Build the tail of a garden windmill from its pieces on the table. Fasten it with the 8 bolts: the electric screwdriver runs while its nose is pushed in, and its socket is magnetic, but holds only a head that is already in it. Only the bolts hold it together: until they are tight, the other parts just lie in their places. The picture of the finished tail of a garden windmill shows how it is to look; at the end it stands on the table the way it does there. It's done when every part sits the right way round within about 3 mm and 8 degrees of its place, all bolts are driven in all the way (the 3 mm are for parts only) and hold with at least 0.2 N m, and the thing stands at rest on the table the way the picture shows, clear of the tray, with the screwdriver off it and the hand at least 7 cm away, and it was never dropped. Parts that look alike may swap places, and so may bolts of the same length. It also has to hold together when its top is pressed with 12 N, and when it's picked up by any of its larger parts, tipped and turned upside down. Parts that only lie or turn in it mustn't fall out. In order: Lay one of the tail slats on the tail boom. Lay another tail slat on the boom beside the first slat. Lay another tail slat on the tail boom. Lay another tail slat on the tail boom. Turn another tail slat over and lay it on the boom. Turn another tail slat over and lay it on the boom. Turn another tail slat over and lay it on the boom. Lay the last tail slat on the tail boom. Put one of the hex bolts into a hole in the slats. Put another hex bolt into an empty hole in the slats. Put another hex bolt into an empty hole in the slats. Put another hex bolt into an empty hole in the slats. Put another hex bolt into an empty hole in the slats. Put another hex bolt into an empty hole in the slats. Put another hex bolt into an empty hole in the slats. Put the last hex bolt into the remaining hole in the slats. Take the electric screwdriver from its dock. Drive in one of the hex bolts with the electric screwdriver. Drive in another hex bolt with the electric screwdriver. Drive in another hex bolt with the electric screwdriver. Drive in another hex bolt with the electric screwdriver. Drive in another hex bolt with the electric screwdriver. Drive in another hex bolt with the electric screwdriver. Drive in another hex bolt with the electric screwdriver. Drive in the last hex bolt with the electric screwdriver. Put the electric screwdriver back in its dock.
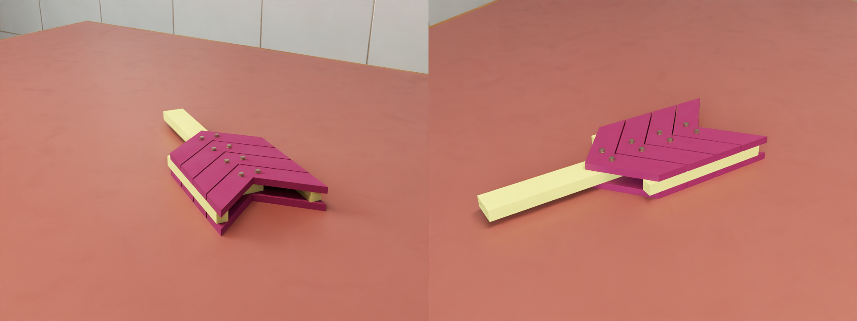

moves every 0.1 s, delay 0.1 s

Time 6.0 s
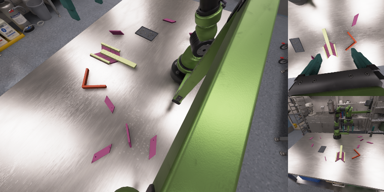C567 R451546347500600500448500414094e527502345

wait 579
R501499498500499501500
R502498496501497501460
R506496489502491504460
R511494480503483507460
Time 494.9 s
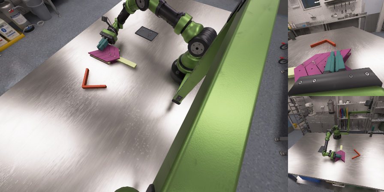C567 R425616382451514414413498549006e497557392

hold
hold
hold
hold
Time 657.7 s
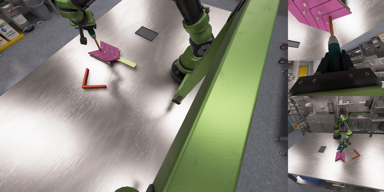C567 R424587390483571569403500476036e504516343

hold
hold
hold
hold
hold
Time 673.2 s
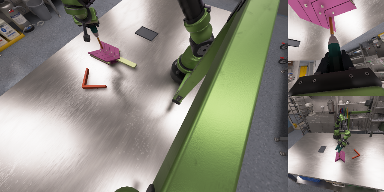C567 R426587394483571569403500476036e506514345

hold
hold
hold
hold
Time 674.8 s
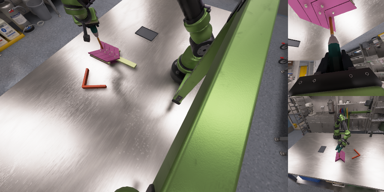C567 R426587395483571569403500476036e506515345

R499499502497500499500
R498501508493500498500
R497503514489500497500
R496505519485500497500
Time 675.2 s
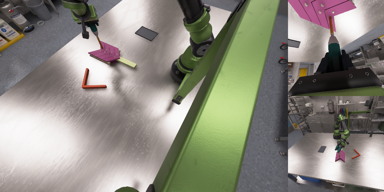C567 R426587397485576563403500476036e506515347

R495507521484500496500
R495508521484500496500
R496508519486500497500
R497508515488500498500
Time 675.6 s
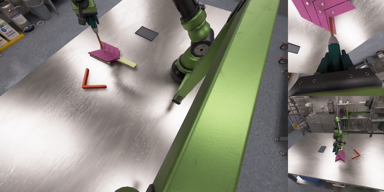C567 R424590405490590542403500477036e503519359

R498502510493500499500
R499495504498500499500
R500489496503500500500
R503484491507500502500
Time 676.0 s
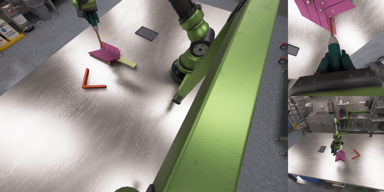C567 R423590408492594533403500477036e501524365

R508483486511500503500
R512485479514500503500
R516488474516500503500e521477472
R519490473517500504500
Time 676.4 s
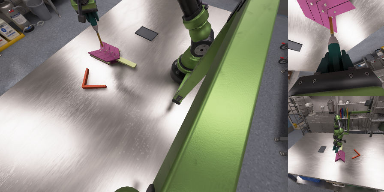C567 R427584401488586549403500476036e506516356

R519493475515500504500
R515496479512501503500
R510498486508501501500
R505500492504500500500
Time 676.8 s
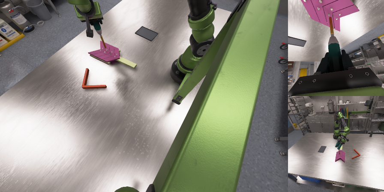C567 R434582391483573566403499476036e514509346

R502501496
R501501499500500500500
hold
hold
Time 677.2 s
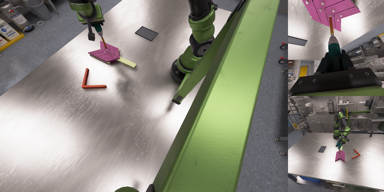C567 R435582390483572568403500476036e515508344

hold
hold
hold
hold
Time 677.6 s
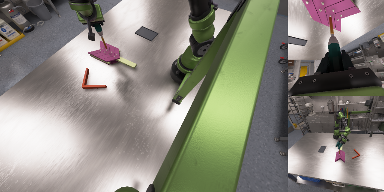C567 R435582390483572568403500476036e515508344

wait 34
R500500499
R500503498
R500505498
R500505499
R500504499
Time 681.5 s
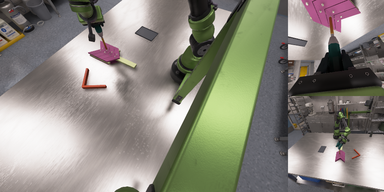C567 R435584389483572568403500476036e514509344

R500504500
R500504500
R500506500
R500506500
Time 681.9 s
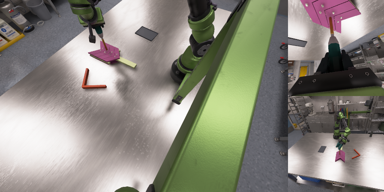C567 R435585389483572568403500476036e514509344

hold
R501505499
R502506499
hold
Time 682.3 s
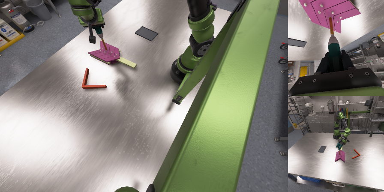C567 R435585390483571568403499476036e513509344

R501506499
hold
hold
R500506498
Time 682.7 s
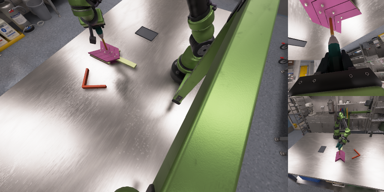C567 R435586390484571569403501476036e513509344

hold
hold
hold
R502507498
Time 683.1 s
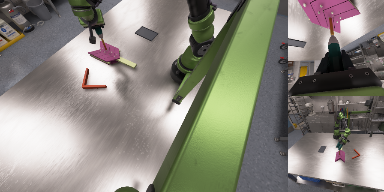C567 R434586390482571569403499476036e513509344

R501507498
hold
hold
R502507500
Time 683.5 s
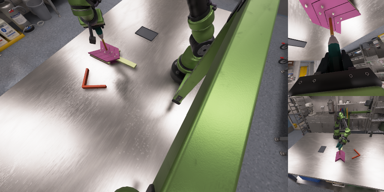C567 R434586389483572568403499476036e513509344

hold
hold
hold
R500507500
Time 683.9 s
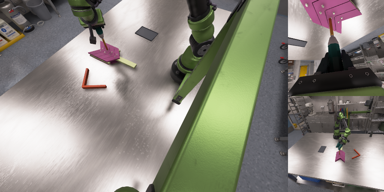C567 R435586389484572568403501476036e513509344

hold
R502508502
R502508499
hold
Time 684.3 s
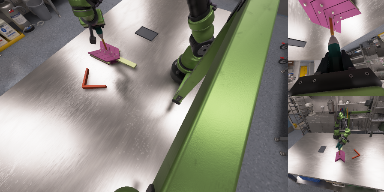C567 R435586390483571569403500476036e513509344

hold
hold
hold
R503508500
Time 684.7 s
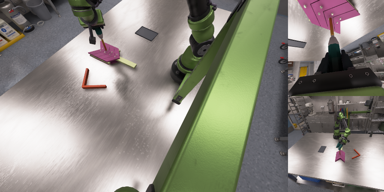C567 R434586389482571568403498476034e513509344

hold
hold
hold
hold
